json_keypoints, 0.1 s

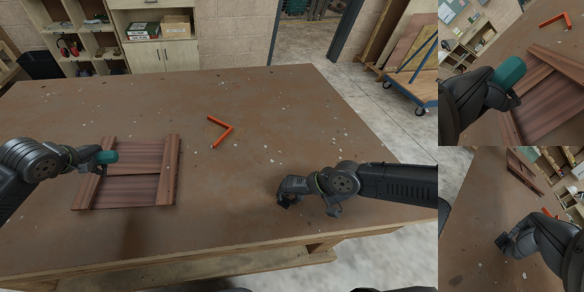R 382 -252 14, 0 0 -100, 51 86 0, 10, tips 13 23 104, 13 55 106, 5 36 62, -8 34 55, -18 33 50. L 490 277 126, 0 -8 -100, -99 12 -1, 0, tips 14 -25 105, 17 -31 98, 5 -36 69, -8 -32 66, -20 -31 65. Base. Camera 130 -9 597, 65 -8 -76, -12 -99 0
{"right": {"points": [382.5, -252.6, 134.5, 374.5, -265.2, 14.5, 389.9, -239.0, 14.5], "thumb": [12.6, 22.7, 104.4], "index": [12.9, 55.5, 105.6], "middle": [4.8, 36.0, 62.2], "ring": [-8.2, 33.7, 55.2], "little": [-18.1, 33.0, 49.8]}, "left": {"points": [490.3, 286.9, 245.3, 480.1, 278.0, 125.6, 499.9, 275.6, 125.8], "thumb": [14.2, -24.9, 104.9], "index": [16.5, -30.8, 98.2], "middle": [4.9, -36.2, 68.7], "ring": [-8.4, -32.0, 66.4], "little": [-19.9, -31.1, 64.8]}, "base": [0.0, 0.0, 0.000]}

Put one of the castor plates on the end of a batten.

{"right": {"points": [382.4, -252.6, 134.3, 376.1, -262.3, 14.3, 388.1, -241.9, 14.3], "thumb": [13.1, 28.4, 103.4], "index": [13.4, 49.4, 104.1], "middle": [4.8, 36.0, 61.3], "ring": [-8.3, 33.9, 55.1], "little": [-17.9, 33.1, 49.0]}, "left": {"points": [490.1, 286.7, 246.7, 479.9, 278.1, 127.0, 499.8, 275.8, 127.2], "thumb": [17.2, -46.2, 98.8], "index": [19.4, -16.5, 87.7], "middle": [5.1, -36.9, 62.4], "ring": [-8.7, -33.9, 55.0], "little": [-18.0, -33.2, 50.2]}, "base": [0.0, 0.1, 0.000]}
